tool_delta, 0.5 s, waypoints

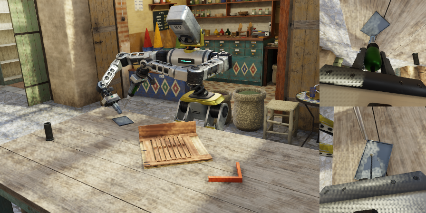R -291 614 1860, 56 71 -43, -60 0 -80, 2. L -188 461 1785, -47 81 35, -60 0 -80, 35. Base. Camera 677, -2 30 95, 100 6 0

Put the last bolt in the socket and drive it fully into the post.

R500500500500500500498 L498500523500500500490 B500500500
